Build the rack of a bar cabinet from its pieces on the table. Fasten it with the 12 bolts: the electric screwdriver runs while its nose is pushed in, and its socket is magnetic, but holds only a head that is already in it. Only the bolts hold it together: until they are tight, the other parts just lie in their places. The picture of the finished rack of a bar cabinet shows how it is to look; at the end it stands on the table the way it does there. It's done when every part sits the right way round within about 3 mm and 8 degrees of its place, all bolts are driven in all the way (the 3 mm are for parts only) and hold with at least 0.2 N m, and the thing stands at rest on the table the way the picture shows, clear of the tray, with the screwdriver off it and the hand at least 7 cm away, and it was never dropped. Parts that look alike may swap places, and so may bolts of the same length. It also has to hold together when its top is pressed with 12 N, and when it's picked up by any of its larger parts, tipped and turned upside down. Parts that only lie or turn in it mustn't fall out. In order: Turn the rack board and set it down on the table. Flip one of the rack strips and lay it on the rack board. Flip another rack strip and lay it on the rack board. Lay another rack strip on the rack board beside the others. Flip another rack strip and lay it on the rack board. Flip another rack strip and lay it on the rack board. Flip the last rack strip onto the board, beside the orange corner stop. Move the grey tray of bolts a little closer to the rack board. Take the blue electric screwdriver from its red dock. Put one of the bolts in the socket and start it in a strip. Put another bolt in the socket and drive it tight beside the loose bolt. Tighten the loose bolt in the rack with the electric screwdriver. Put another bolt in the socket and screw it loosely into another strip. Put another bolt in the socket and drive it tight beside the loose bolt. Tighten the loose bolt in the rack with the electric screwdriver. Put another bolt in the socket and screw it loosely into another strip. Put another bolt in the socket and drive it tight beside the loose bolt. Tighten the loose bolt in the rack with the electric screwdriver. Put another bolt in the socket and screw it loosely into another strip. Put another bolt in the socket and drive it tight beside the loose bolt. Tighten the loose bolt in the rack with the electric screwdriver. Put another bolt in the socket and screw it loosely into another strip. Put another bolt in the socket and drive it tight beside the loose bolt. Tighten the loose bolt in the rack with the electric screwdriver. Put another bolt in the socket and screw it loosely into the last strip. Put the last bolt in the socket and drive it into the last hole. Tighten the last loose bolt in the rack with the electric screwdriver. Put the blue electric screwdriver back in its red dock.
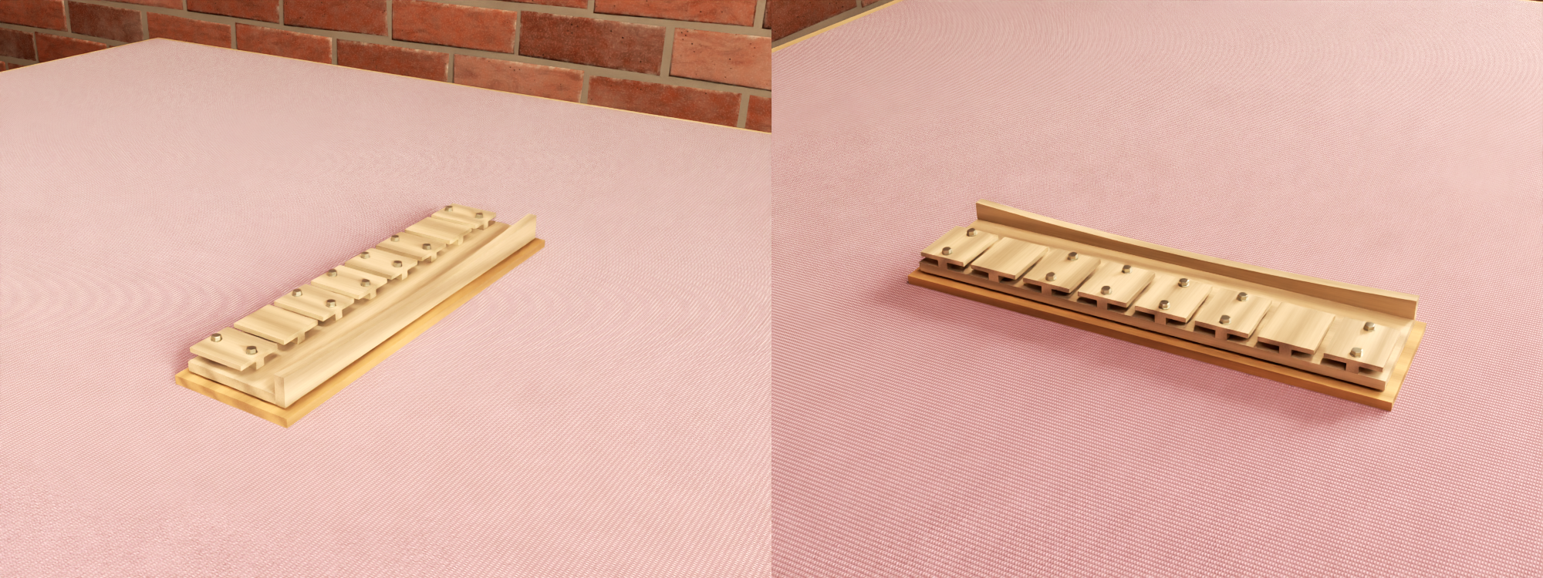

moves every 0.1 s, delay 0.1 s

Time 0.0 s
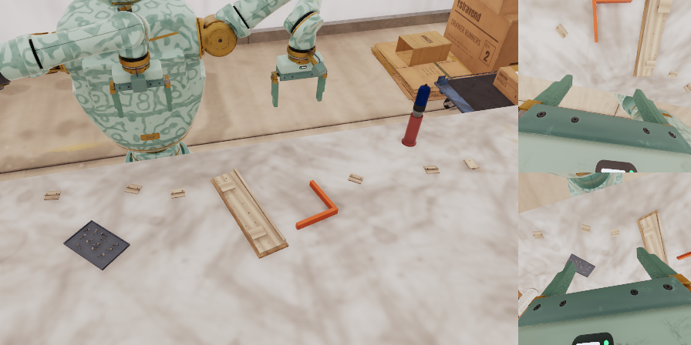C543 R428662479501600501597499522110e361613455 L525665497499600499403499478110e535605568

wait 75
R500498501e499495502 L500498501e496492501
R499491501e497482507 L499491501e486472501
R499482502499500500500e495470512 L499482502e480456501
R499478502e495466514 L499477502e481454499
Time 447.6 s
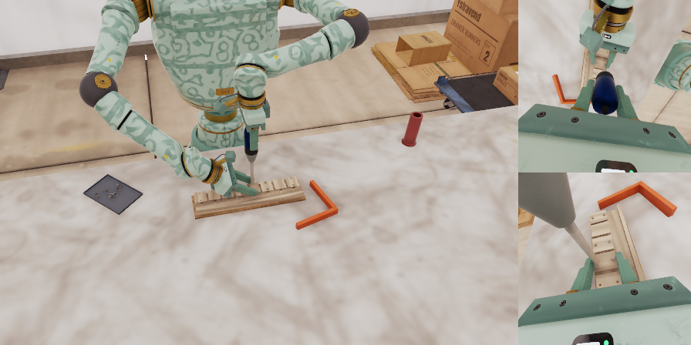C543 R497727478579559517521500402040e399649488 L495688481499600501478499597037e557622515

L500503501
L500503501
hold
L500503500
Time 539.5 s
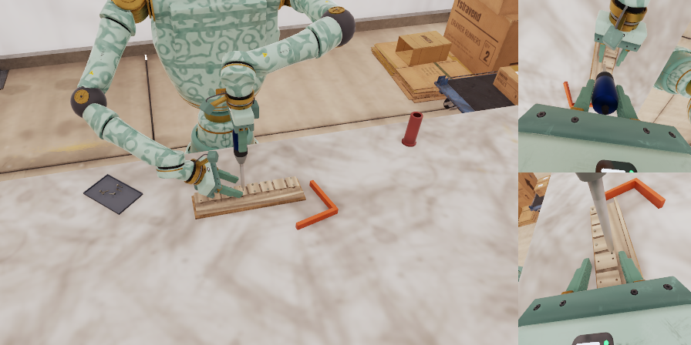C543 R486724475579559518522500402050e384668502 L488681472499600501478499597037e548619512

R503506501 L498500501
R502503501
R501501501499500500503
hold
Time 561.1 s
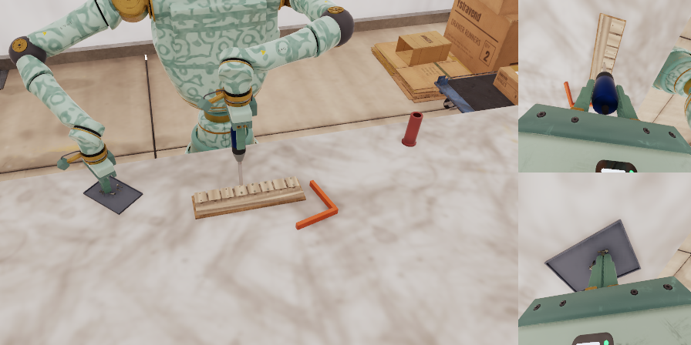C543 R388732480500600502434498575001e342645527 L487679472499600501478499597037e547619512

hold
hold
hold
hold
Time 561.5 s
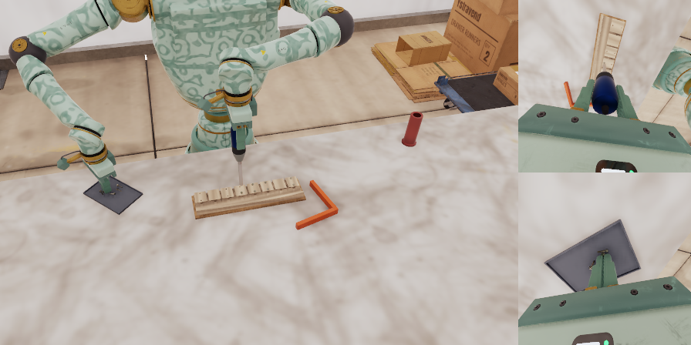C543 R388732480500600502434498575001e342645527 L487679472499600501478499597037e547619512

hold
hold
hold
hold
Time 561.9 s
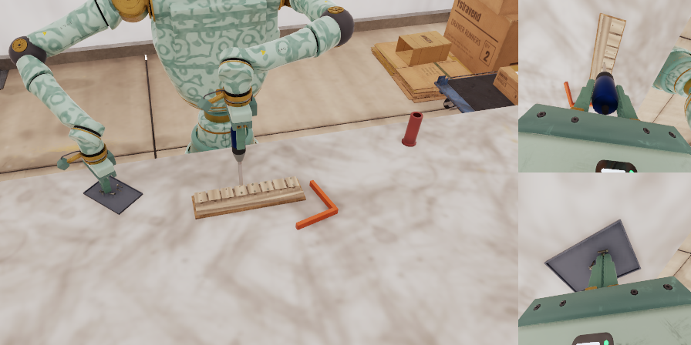C543 R388732480500600502434498575001e342645527 L487679472499600501478499597037e547619512

hold
hold
R500499500 L499498501
R500495500 L497494504
R500491501 L493490508
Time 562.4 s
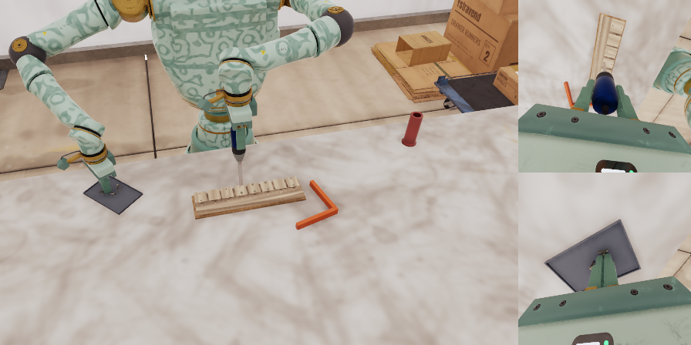C543 R388732479500600502434498575002e342645527 L487679472499600501478499597037e547619512

R500486501 L489485512
R501483500500501500500 L485482515500500501500
R506487501500510496500 L484481516
R512494503499521492500 L485482516
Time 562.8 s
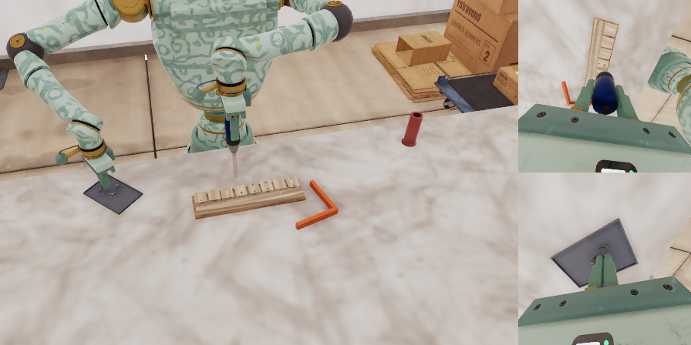C543 R389726479500600501435499576002e341642527 L482674476499600501478499597037e545614512

R520497504500533487500 L486482516
R526497505502543483500 L486481516500500501500
R529497505506546481500 L486481516
R530497506508546480500 L485484517
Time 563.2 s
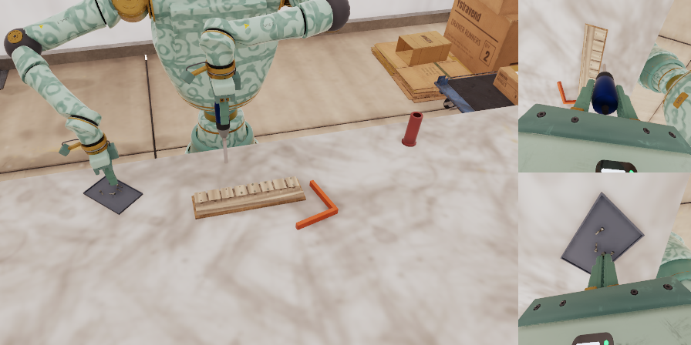C543 R395724480514599499468506595002e339640529 L477667482498600501478499597037e543608512

R530496506511546480500 L487494514
R530494506514544479500 L491504509
R530494505518543478500 L496508504
R529495505520542477500 L499506502
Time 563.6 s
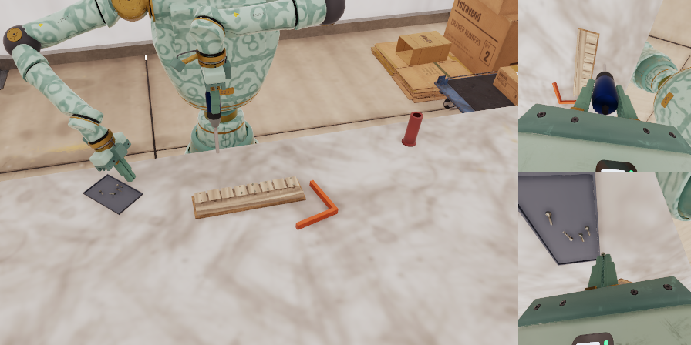C543 R410722482543590493543487589002e338640532 L471664489498600501478499597037e540605512

R529494505522540477500e500501501 L500503501
R529494506525538476500
R530493505528536475500
R530494505530534475500
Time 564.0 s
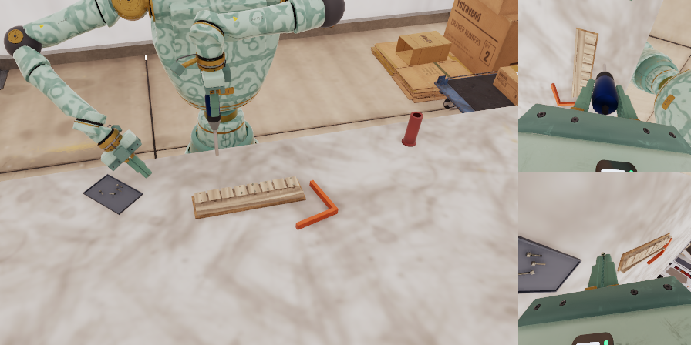C543 R422720484565575487572443540002e338641532 L470666489498600501478498597037e539607512

R529494505532531476500
R529493506534529475500
R528493505535526475500
R528494505537523474500e509534515
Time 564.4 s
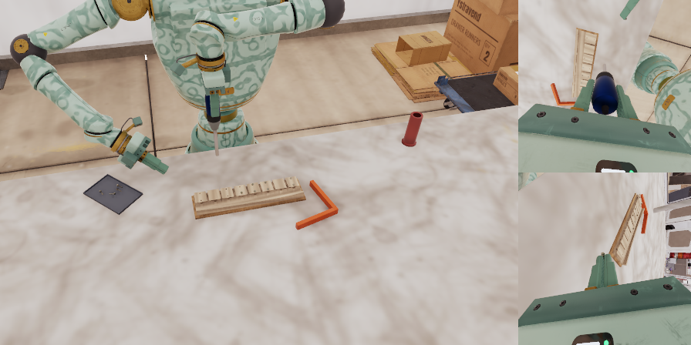C543 R434718486582554483549417473002e340648533 L470666489498600501478498597037e539607512

R527493505538520473500e512542523
R526492506540518473500e516544528
R525491505541515474500e521544529
R526492505541511474500e526543528
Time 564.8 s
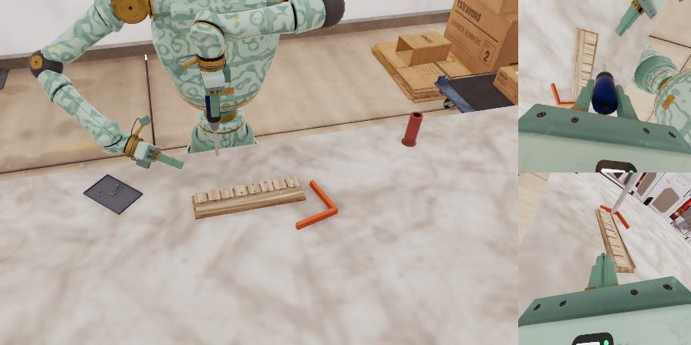C543 R445716488592533480507434425002e345664541 L470666489498600501478498597037e539607512

R529494504537507477500e530540521
R532495502530505481500e532534514
R536496499518503488500e531528505
R536497496e528521498
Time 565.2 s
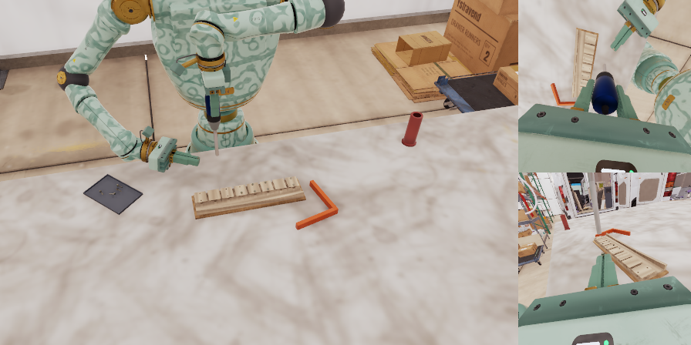C543 R459712490597508478479495402002e358681550 L470666489498600501478498597037e539607512

R528498496
R517499498
R507500499
hold
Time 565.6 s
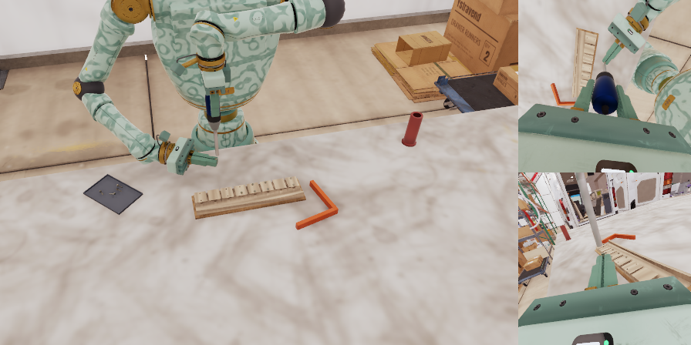C543 R471712488597505478477501403002e367687549 L470666489498600501478498597037e539607512

hold
R500499501
hold
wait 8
L500501500
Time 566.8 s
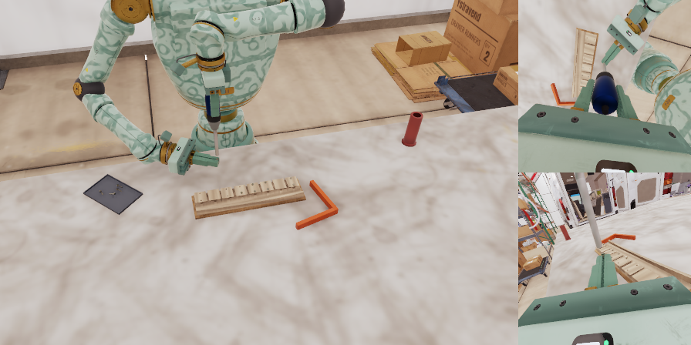C543 R471711488597505478478501403002e367687548 L470666489498600501478498597037e539607512

L499504500
L499505500
L500504500
L500504500
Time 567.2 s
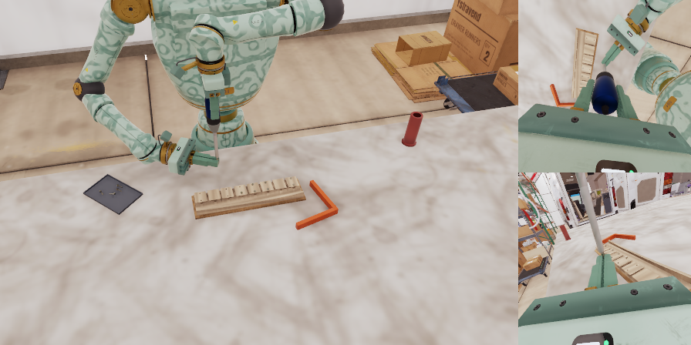C543 R471711488597505478478501403002e367687548 L470668488498600501478498597037e539608512

L500504500
L500504500
L500505501
L500505501
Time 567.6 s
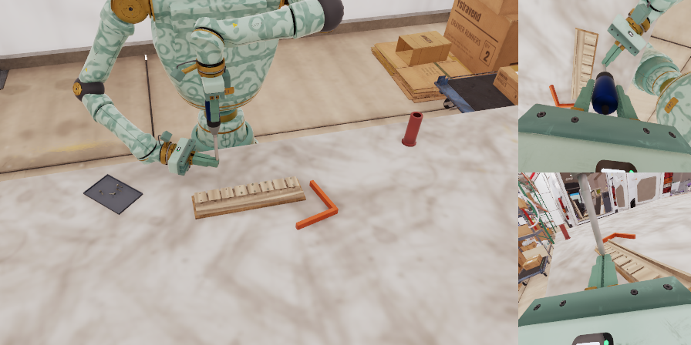C543 R471712488597506478477501403002e367687548 L470670488498600501478498597037e539609511

hold
hold
L500502501
L500499501
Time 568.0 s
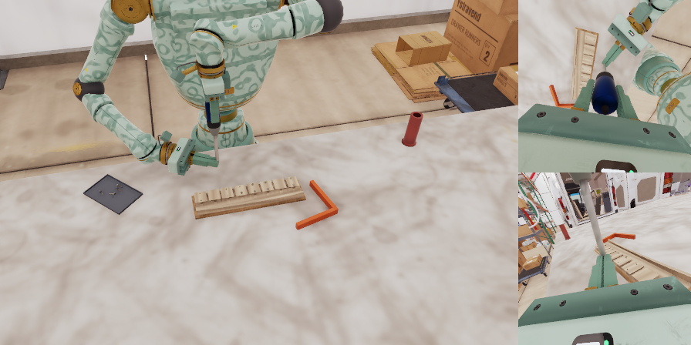C543 R471712488597506478477501403001e367687548 L470671488498600501478499597037e539609511

L500497500
hold
L500499501
L500499501499500501500
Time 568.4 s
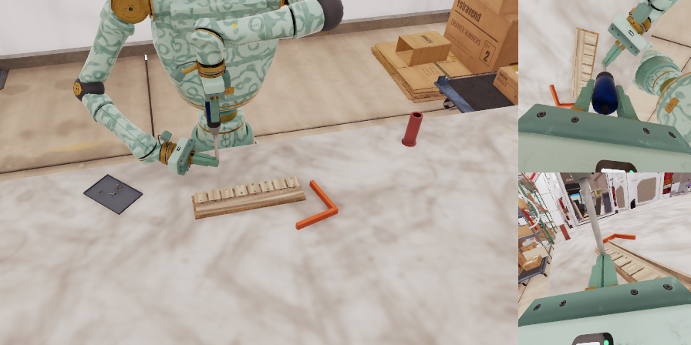C543 R471712488597506478477501403001e367687548 L470670488498600501478498597037e539609511

hold
hold
hold
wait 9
L500502500
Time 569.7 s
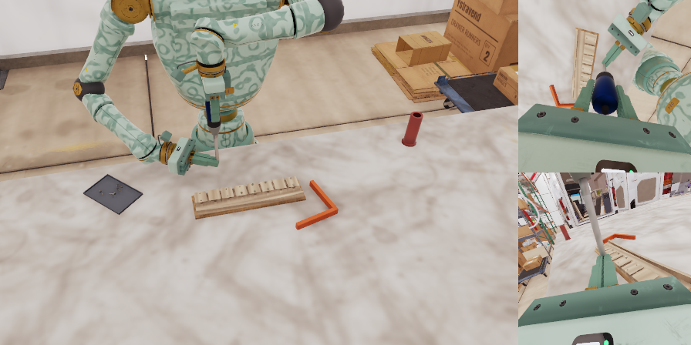C543 R471712488597505478477501403001e367687548 L470670488498600501478499597037e539609511

L500504501
L500504501
hold
hold
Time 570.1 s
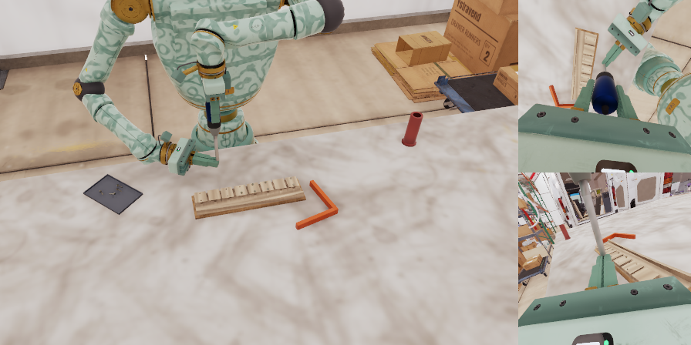C543 R471712488597506478477501403001e367687548 L470671488498600501478499597037e539610511

hold
hold
hold
L500499500
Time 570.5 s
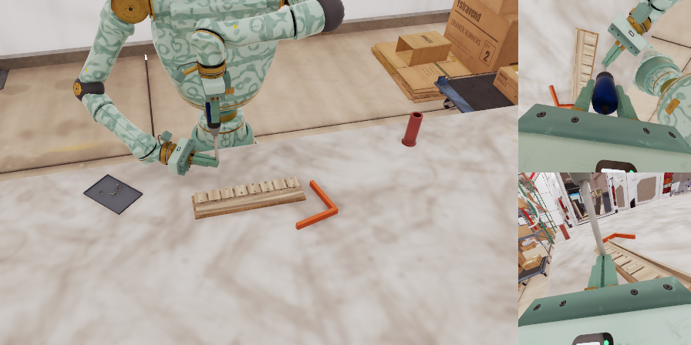C543 R471712488597506477477501403002e367687548 L470671488497600501477499597037e539610511

L500497500
L500498500
hold
hold
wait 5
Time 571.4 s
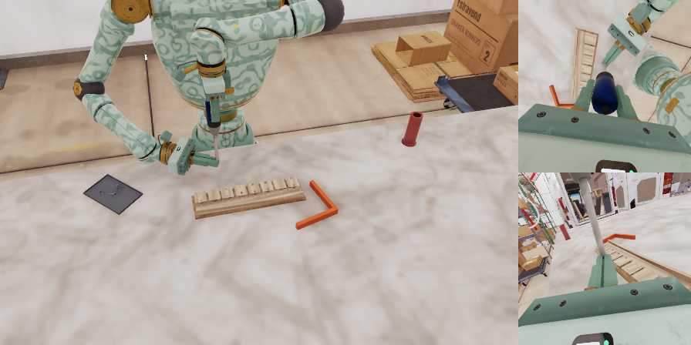C543 R471712488597506478477501403002e367687548 L470670488497600501478498597037e539609511

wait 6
R500499501500500500540 L500499500
R500499501500500500540 L500497501
R500500499500499500540 L501495500
R499502497500499500516 L505491498
R500504494500498503500 L509491495
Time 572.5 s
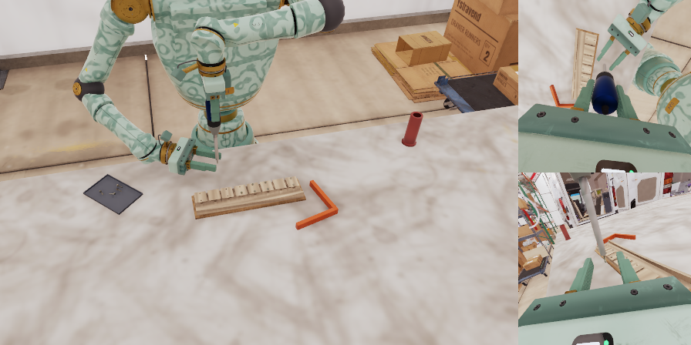C543 R471712488597506478478501402050e367687548 L470670488497600500478499597037e540609511

R506506491500494510500 L512496493
R512507490500489516500 L514502493
R513507488500487519500 L514505492
R512507488500487519500e506475447 L513505493
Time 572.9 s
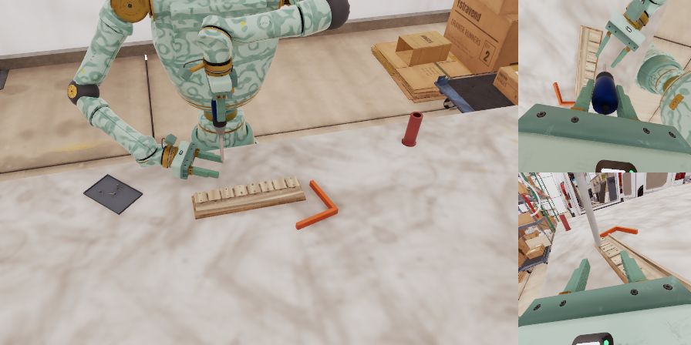C543 R474714485598518487487498401056e366683535 L475668486497600500478499597037e543609512

R511507489499487519500 L513504493
R512507490499486519500 L514504493
R512507489500486519500 L513505493
R512508489500487517500 L512509493
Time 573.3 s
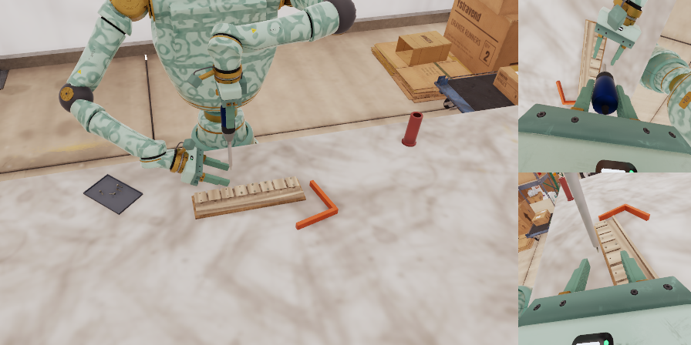C543 R479718480590544506508497400056e371673514 L481671482497600500478499597037e547611513

R513510489500491511500 L512515493
R512511491500496506500 L510518494
R508509496 L505515497
R503505499 L501510500
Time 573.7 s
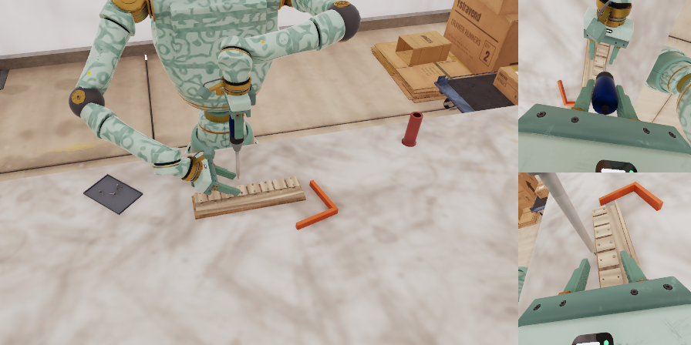C543 R484722475579559517522500402056e383670504 L486678479497600501478499597037e550616513

hold
hold
L500498501
hold
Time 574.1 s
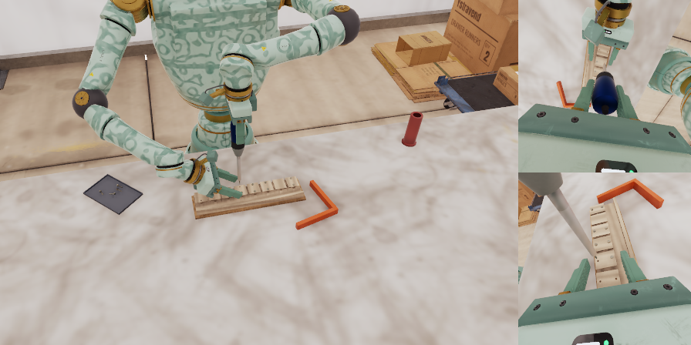C543 R485724475579559517521500402056e384670504 L486681479497600500478499597037e551618513

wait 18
R502500501500500500494 L500499501
R504503502 L501501501
R506505503500499500493 L501502501
R505506503 L501502501
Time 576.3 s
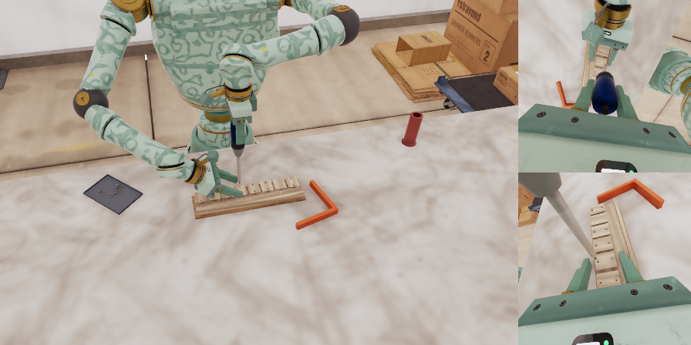C543 R486724475579559517521500402050e385671504 L486681479497600500478499597037e551619513

R502505501
hold
hold
R500499501499500500497
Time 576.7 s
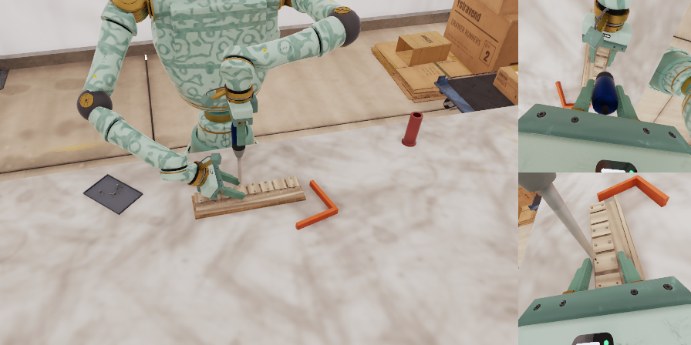C543 R487726476579559518522500403047e387672504 L487682479497600501478499597037e551619513

hold
hold
R500500500500500500496
hold
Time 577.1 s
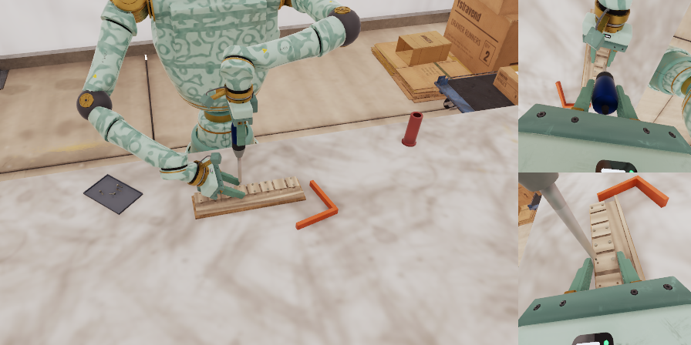C543 R487726476579559518522499403044e387672504 L487682479497600500478499597037e551619513

R500499501
R500499501500500500490
R500499500500500500460
hold
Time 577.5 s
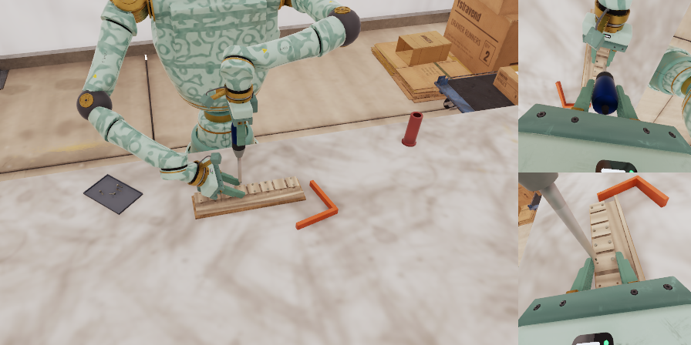C543 R487726476579559518522499402040e387672504 L487682479497600500478499597037e551619513

hold
hold
hold
hold
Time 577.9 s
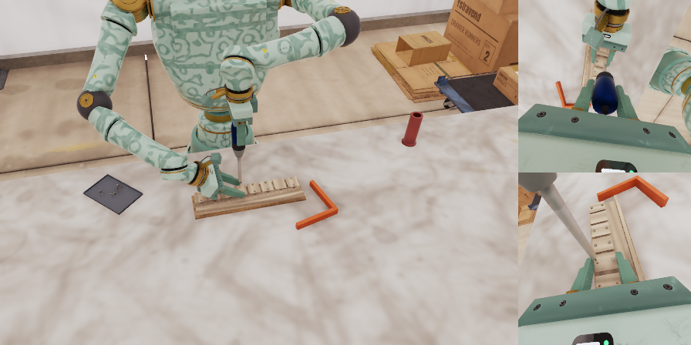C543 R487726476579559518522500403040e387672504 L487682479497600500478499597037e551619513

R500500501
hold
hold
hold
hold
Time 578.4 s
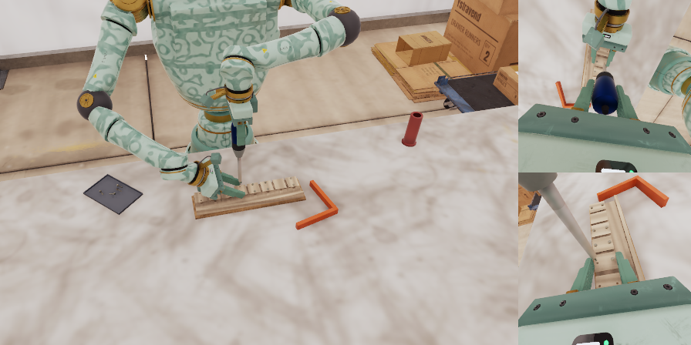C543 R487726476579559518522500402040e387672504 L487682479497600500478499597037e551619513

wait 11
L500501501
L499506501
L498507500
L499503500
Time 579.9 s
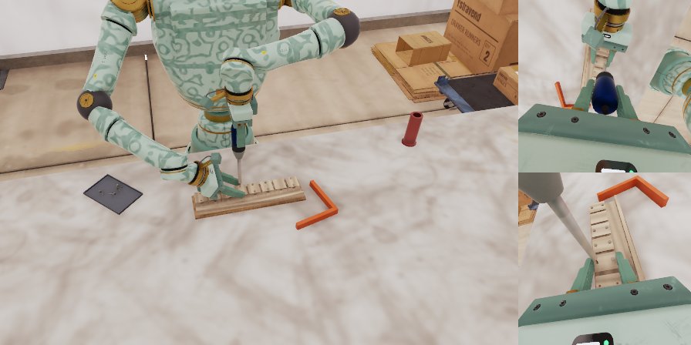C543 R487726476579559518522499403040e387672504 L487683479497600500478499597037e551620513

hold
hold
hold
hold
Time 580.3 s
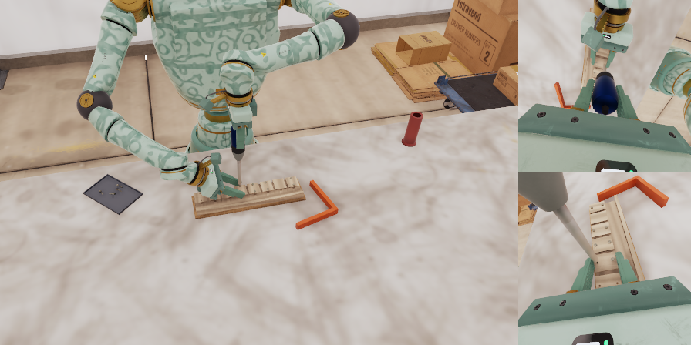C543 R487726476579559518522499402040e387672504 L486685479497600501478499597037e551621513

hold
hold
hold
hold
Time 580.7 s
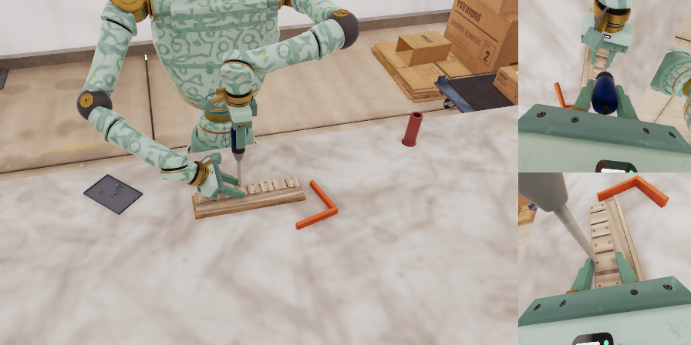C543 R487726476579559518522499402040e387672504 L486685479497600501478499597037e551621513

hold
L500499501
L500501501
L500503500
L500503500
R500499501 L500502501
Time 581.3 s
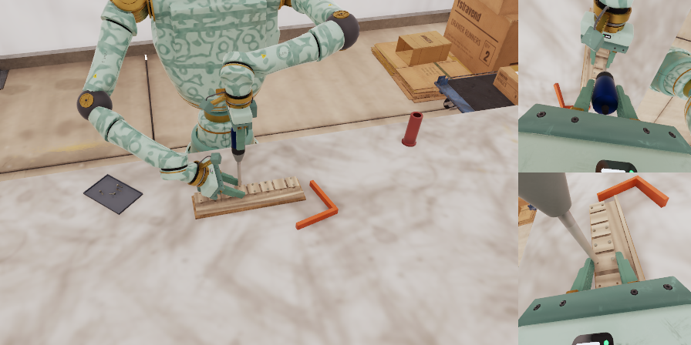C543 R487726476579559518522499402040e387672504 L486686479497600501478499597037e551622513

L500502501
L500502500
L500503500
hold
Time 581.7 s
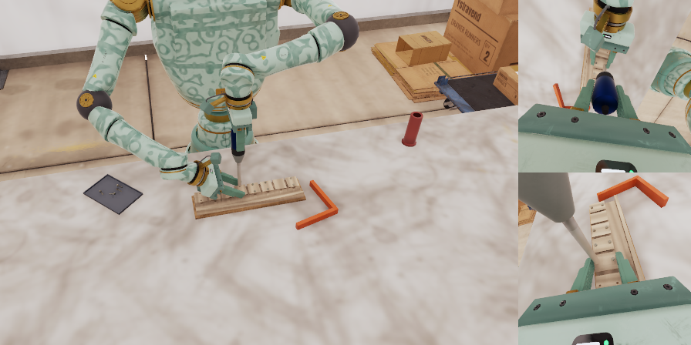C543 R487726476579559517522499402040e387672504 L486687479497600501478499597037e550622513

hold
hold
L500502501
R500499500
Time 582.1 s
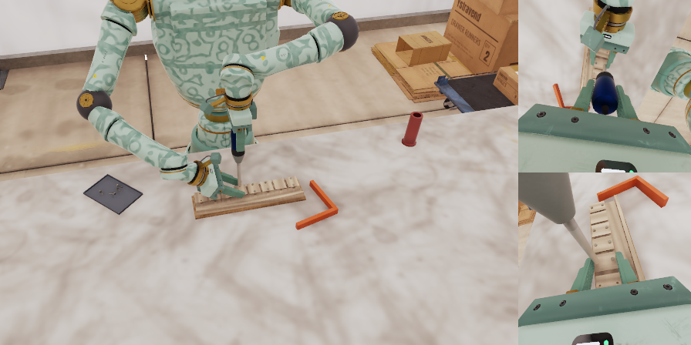C543 R487726476579559518522499402040e387672504 L486687479497600501478499597037e550623513

hold
L500503500
hold
L500502501
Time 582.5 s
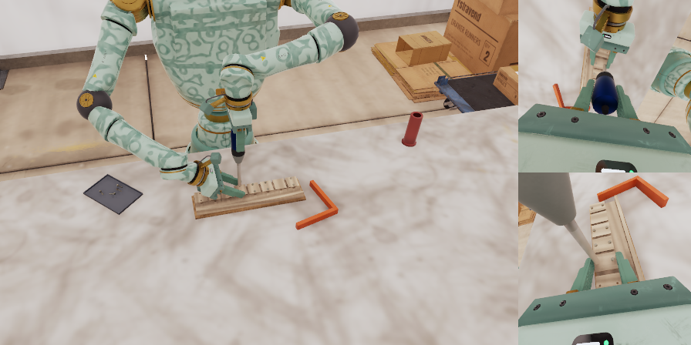C543 R487726476579559518522499403040e387672504 L486687479497600501477499597037e550623513

hold
hold
hold
L500502500
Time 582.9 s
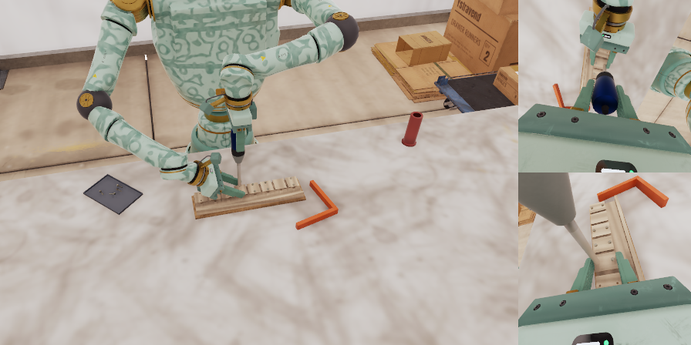C543 R487726476579559518522500403040e387672504 L486687479497600500478499597037e550623513

hold
hold
hold
hold
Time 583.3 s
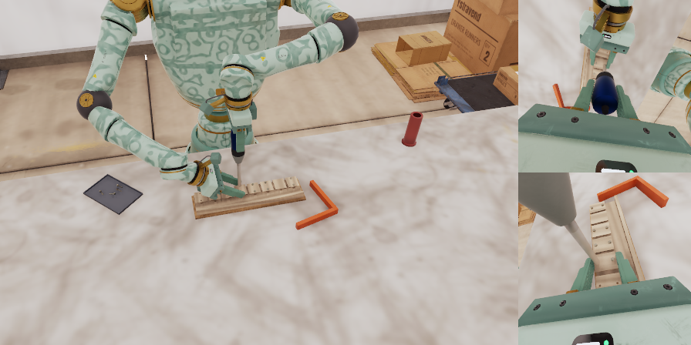C543 R487726476579559518522500403040e387672504 L486687479497600501477499597037e550623513

L500503501
hold
L500503500
hold
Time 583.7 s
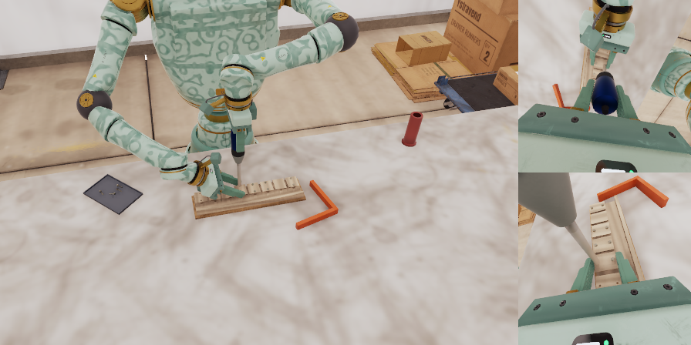C543 R487726476579559518522500403040e387672504 L486687479497600500477499597037e550623513

L500503500
hold
L500503501
hold
